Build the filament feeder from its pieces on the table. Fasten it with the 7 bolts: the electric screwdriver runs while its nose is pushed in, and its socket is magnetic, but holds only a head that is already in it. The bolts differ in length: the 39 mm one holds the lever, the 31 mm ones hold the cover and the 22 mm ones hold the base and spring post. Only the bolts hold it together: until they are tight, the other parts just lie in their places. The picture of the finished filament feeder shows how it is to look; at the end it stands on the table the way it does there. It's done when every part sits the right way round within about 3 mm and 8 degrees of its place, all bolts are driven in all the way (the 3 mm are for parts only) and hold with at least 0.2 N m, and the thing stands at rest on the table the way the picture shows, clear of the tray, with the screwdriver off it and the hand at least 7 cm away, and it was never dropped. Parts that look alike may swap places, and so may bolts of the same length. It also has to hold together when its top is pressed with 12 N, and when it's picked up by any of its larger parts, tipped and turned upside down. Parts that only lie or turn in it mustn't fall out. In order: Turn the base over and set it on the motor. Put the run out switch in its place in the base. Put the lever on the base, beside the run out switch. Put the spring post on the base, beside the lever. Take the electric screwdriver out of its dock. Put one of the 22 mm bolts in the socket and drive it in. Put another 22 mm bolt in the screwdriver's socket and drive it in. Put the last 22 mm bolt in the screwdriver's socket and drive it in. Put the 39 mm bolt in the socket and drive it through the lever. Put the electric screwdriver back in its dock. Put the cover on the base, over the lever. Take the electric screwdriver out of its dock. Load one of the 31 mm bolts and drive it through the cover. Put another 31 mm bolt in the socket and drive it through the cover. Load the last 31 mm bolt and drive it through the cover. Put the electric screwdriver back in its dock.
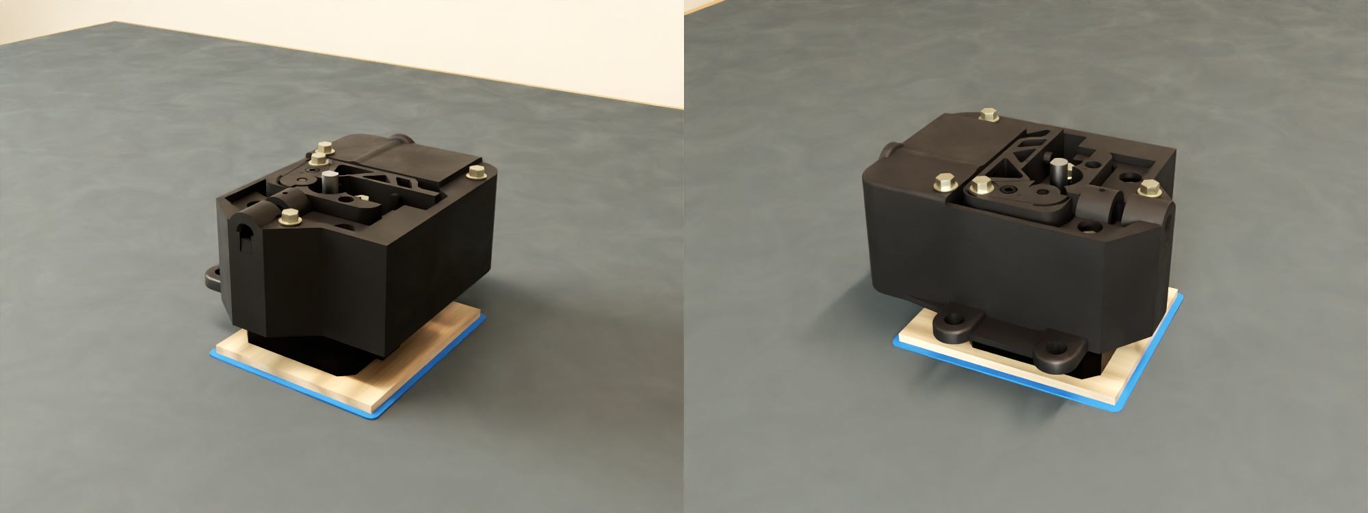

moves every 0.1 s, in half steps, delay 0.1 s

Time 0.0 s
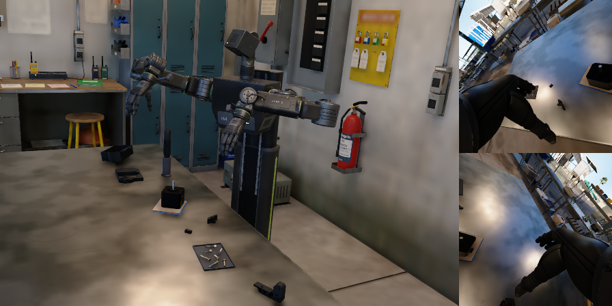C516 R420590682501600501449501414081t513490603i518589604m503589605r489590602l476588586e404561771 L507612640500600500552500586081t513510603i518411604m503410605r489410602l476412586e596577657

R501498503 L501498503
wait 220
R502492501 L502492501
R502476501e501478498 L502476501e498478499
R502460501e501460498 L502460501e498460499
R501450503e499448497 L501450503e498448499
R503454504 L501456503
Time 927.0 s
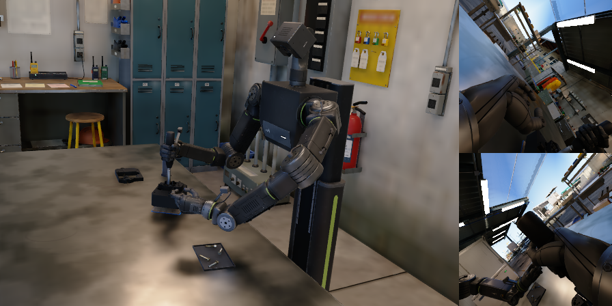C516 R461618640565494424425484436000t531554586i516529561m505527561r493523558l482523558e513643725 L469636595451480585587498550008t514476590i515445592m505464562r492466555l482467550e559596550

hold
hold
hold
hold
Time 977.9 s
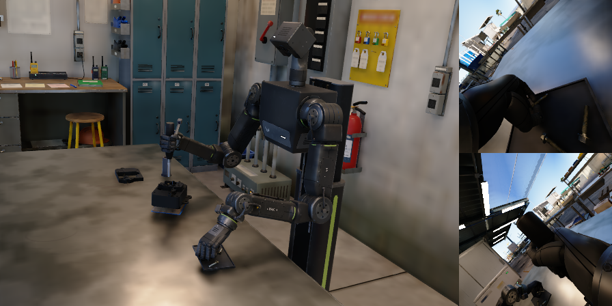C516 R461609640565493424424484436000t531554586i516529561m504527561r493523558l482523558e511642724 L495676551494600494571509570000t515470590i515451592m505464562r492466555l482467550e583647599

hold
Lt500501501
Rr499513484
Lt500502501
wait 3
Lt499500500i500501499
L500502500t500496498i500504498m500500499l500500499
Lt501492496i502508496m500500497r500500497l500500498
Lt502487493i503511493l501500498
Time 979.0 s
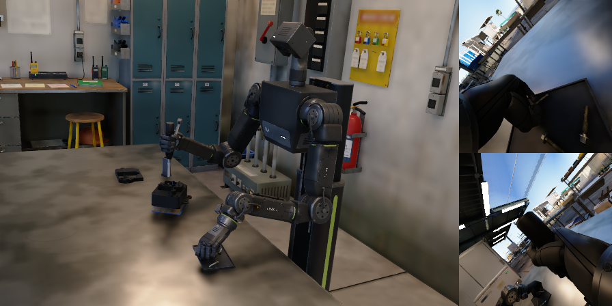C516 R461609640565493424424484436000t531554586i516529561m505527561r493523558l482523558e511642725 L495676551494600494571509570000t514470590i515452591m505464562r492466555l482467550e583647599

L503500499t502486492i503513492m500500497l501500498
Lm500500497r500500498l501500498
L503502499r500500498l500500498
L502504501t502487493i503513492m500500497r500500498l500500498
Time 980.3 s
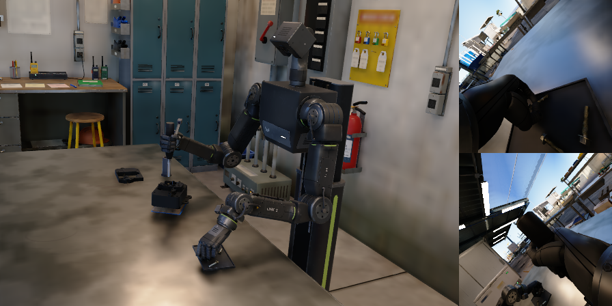C516 R461609640565493424424484436000t531554586i516529561m505527561r493523558l482523558e511642724 L495676551493600493571509570000t515466588i516455590m505462553r492465547l482465543e583647599

Lr500499499
Rr498513483 Le494502513
hold
Rl499511480
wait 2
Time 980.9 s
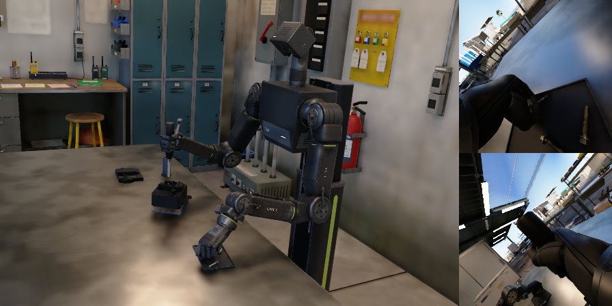C516 R461609640565493424424484436000t531554586i516529561m505527561r493523558l482523558e511642724 L495676551493600493571509570000t515466588i516455590m505462553r492464547l482465543e583647600

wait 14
Rt498509495
hold
hold
Rt498509494
hold
hold
Rr499513484
hold
hold
hold
hold
hold
Rm500511486
hold
hold
hold
hold
Rt497509494
hold
hold
Rm500511485 L504494502
L506478501e510496476
L519470507503504499500t503488493
Rl498511479 L542472518503506499500i503513491e547494476
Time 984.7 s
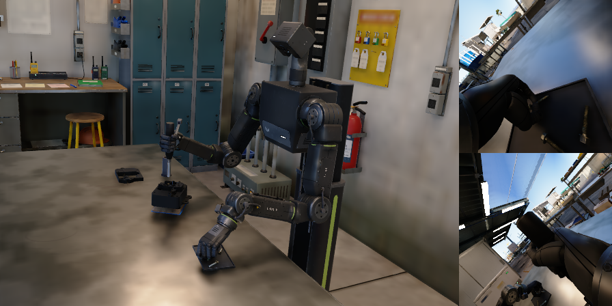C516 R461609640565493424424485436000t531554586i516529561m505527561r493524558l482523558e511642724 L495675551494600493571509570000t514466589i516455590m505462553r492464547l482465543e583647599

L562484528504510497500
Rr498513483 L575494534504512495500
L577500538505512494500
Rl499512479 L577500537505512494500
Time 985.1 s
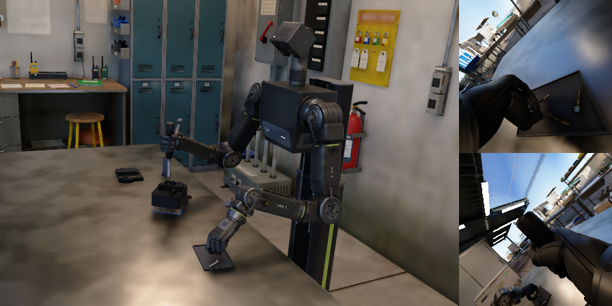C516 R461609640565493424424484436000t531554586i516529561m505527561r493523558l482523558e511642725 L503672555495600495574507567000t515466589i516455590m505462553r492464547l482465543e593647597

Ri501509481 L577500537505512494500
L578500536505512494500
L568506529504510495500
L551516523504508495500
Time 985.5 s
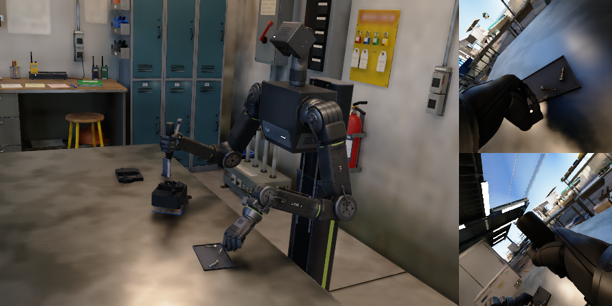C516 R461609640565493424424484436000t531554586i516529561m505527561r493523558l482523558e511642724 L516672561498600498579503561000t515466589i516455590m505462553r492464547l482465543e606645599

L531524513
L515528505
L508522502
L504514502
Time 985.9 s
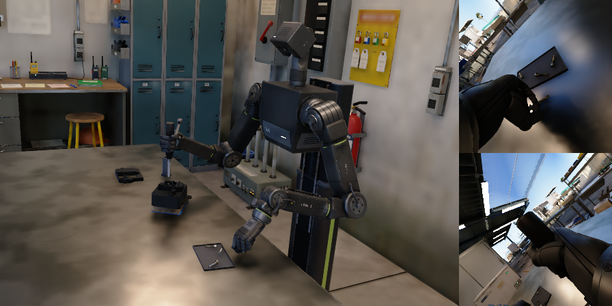C516 R461609640565493424424484436000t531554586i516529561m505527561r493523558l482523558e511642724 L523675564500600500581500559000t515466589i516455590m505462553r492464547l482465543e613643601

hold
hold
L502502501
hold
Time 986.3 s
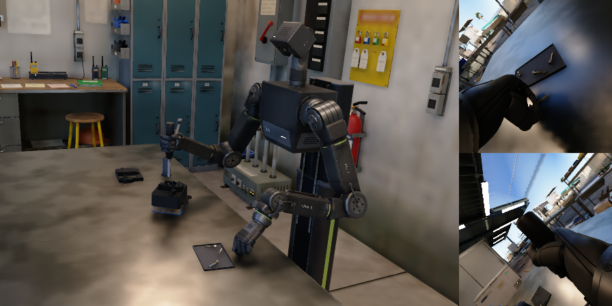C516 R461609640565493424424484436000t531554586i516529561m505527561r493523558l482523558e511642724 L523677564500600500581500559000t515466589i516455590m505462553r492464547l482465543e613643601

Rl499512479
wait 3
Rr499513483
hold
Lt501491495i502510493
Lt501497499i501504498
Lt500501500i500499500
Lt500501500
Lt500502500i499498500
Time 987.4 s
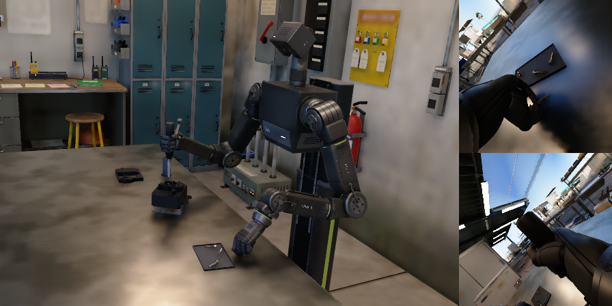C516 R461609640565493424424484436000t531554586i516529561m505527561r493523558l482523558e511642724 L523677564500600500581500559000t515467589i516454590m505462553r492464547l482465543e613643601

Rm499511485 Lt500502500i499498500
Rt498509495 Lt500502500
hold
Li500499501
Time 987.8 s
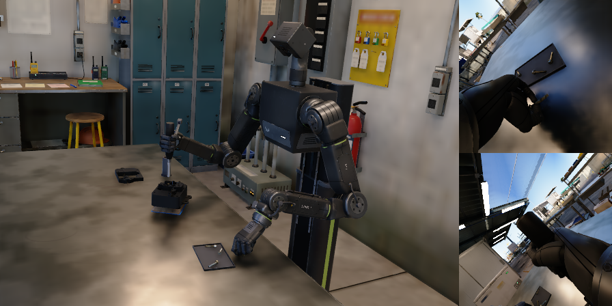C516 R461609640565493424424484436000t531554586i516529561m504527561r493523558l482523558e511642724 L523677564500600500581500559000t515469589i516452590m505462553r492464547l482465543e613643601

Rm500511485 L500494500
L500488500t500499500
L500478500i500498500
L502470501t500501501i500498500m500501504r500501501l500502502
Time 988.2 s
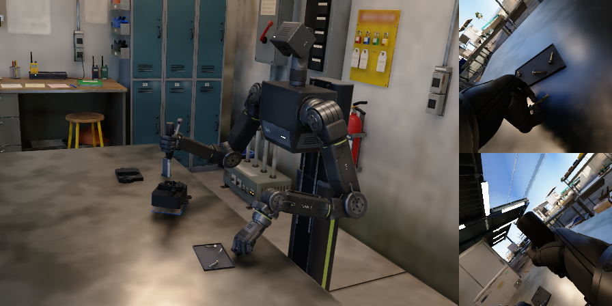C516 R461609640565493424424484436000t531554587i516529561m504527561r493523558l482523558e511642724 L523676564500600500581500559000t515469589i516451591m505462553r492464547l482465543e613643601

L502476501t500502502m500500505r500502505l500502505
L502486501t499503501i499499501m500500505r500501504l500501503
Lm500500505r500501506l500500502
Lm500500504l500500501
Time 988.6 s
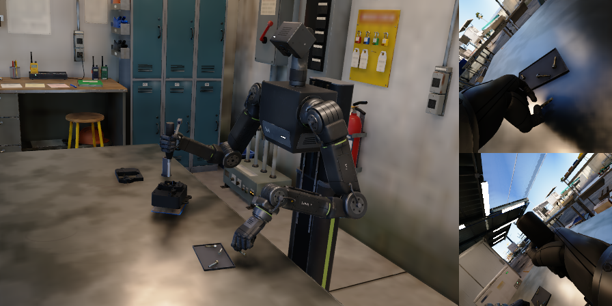C516 R461609640565493424424484436000t531554587i516529561m504527561r493523558l482523558e511642724 L523673564500600500581500559001t515470590i516450591m505463557r492466550l482467546e613643600

Lm500501503r500500504
Lm500500502r500500502l501500501
Ll501500501
Ll500500501
Ll500500501
Rt498510493r498513484 Ll500500502
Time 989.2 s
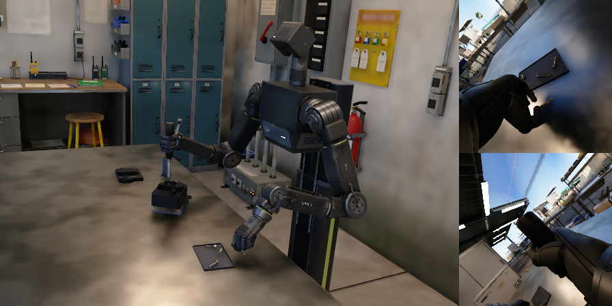C516 R461609640565493424424484436000t531554587i516529561m504527561r493523558l482523558e511642724 L523673564500600500581500559003t514472590i515449591m505463562r492466555l482467548e613643600

hold
hold
hold
hold
hold
Rt497509494
hold
hold
Rm500511484
hold
hold
hold
hold
hold
Rt498509495
hold
hold
Ri502509481
Rm500511485r499513483
hold
hold
hold
hold
hold
Ri501509481
Rl499511480
hold
hold
hold
hold
hold
hold
hold
hold
hold
Rt497510493
hold
hold
hold
hold
hold
hold
Rt498509494
hold
Rt498509495r498513484
hold
hold
Rt497509494
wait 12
Rl498511480
hold
hold
hold
hold
hold
Rl499512479
hold
hold
Rr499513483
L502498501500504500500
L498498499500510500500t501495498i501505498r500500499l500500499
Rm499511486l499512479 L495498497497520501500t502490496i502510495m500500497r500500498l500500498
L491498496496532500500t502485493i503514492r500500497l501500498
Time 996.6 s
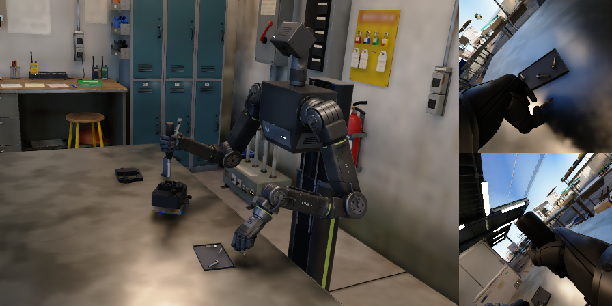C516 R461609640565493424424484436000t531554586i516529561m505527561r493523558l482523558e511642724 L523672564500600500582500558003t514472590i515449591m505463562r492466555l482467550e613643599

L487498496496542500500t499503502i499497502m499500500r500500499l501500500
L486500493496546500500t499505503m500500502r500500502l500500502
L484500492496548500500r500500502
Rm500511485 L484498492496548500500m500500502
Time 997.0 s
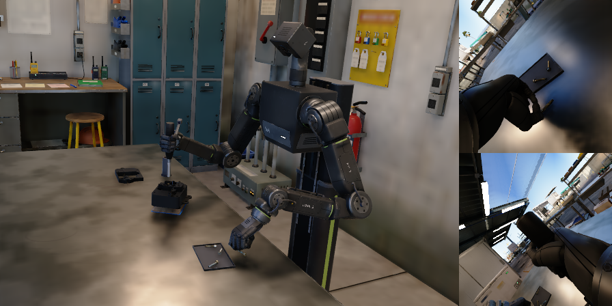C516 R461609640565493424424484436000t531554586i516529561m504527561r493523558l482523558e511642724 L521673563500600498592501538000t515468589i516453590m505463561r492466554l483467549e614640591

L483498494496550498500
Rt498509494 L485498495496550498500
L484498492496550500500
L486498491496548500500
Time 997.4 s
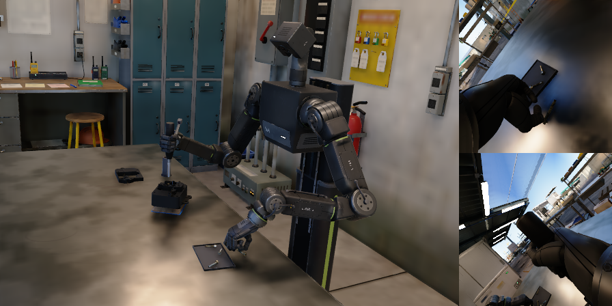C516 R461609640565493424424484436000t531554586i516529561m504527561r493523558l482523558e511642724 L518673562500600495599500511000t514470591i515451591m505463563r492466555l482467550e614635580

L485498490496548500500
L484498492496548500500
L483498494496550500500e470480461
L483498494496550500500
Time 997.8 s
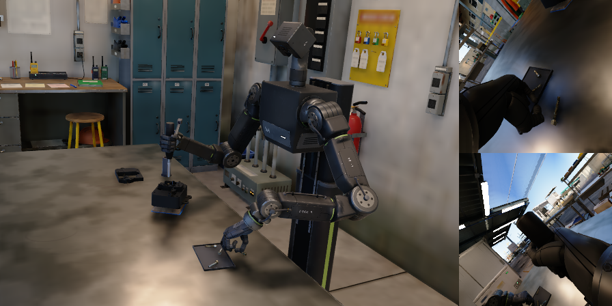C516 R461609640565493424424484436000t531554586i516529561m504527561r493523558l482523558e511642725 L516673560499600493599500486000t514470591i515451591m505463563r492466555l482467550e611629571

Rm500511485 L486498493496548500500
L486498493496548500500
L486498493496548498500
L484496492496550498500
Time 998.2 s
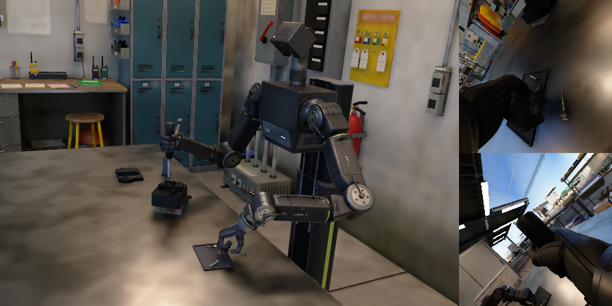C516 R461609640565493424424485436000t531554586i516529561m505527561r493523558l482523558e511642725 L512673559496599490589499455000t514470591i515451591m505463563r492466555l482467550e606626566

L484496492496550500500
L483496494496550500500
L483498494496548500500e452476470
L483498494496548500500e451464463
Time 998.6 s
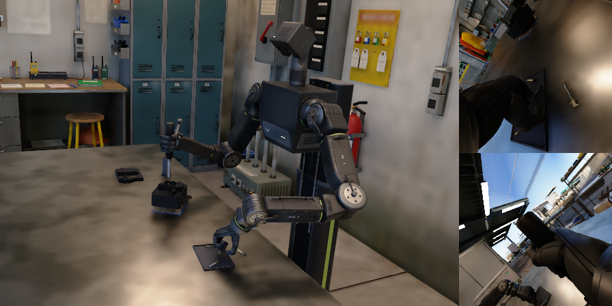C516 R461609640565493424424485436000t531554586i516529561m505527561r493523558l482523558e511642725 L510673557494599489573497431000t514470591i515451591m505463563r492466555l482467550e598625562

L484498492494548499500e450458460
L484498492494548499500e448462466
L484496492495548497500e445464471
L486496493496548498500e444466477
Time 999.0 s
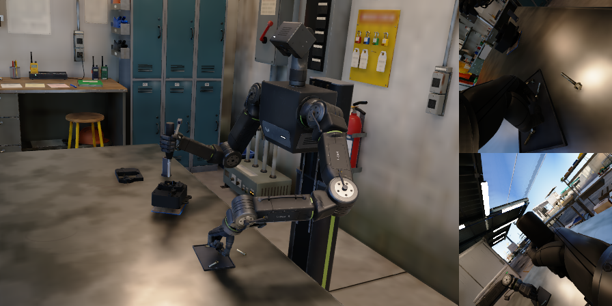C516 R461609640565493424424485436000t531554586i516529561m505527561r493523558l482523558e511642725 L506673556491599488550494414000t514470591i515451591m505463563r492466555l482467550e590619556

L487496494496548498500e445466480
Rr498513484 L491496496496548498500e446466483
L495496497496550498500e449466486
L498496499496550498500e451466487
